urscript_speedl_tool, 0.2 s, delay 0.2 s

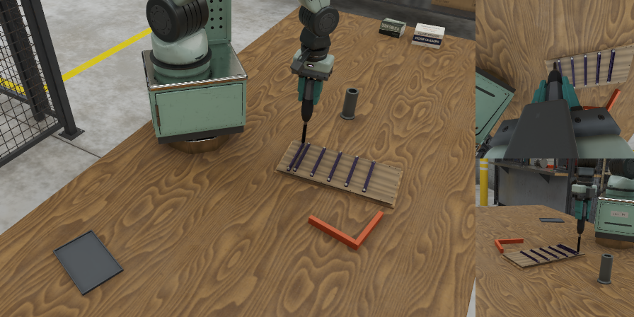R 196 632 1005, 1 100 2, 91 0 -41, 30. Camera 809, 1 65 76, 100 -1 0

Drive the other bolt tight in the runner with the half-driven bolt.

speedl(in_tool([-0.001, 0.003, 0.000, 0.00, 0.00, 0.00]), a=5)
rq_move(255)
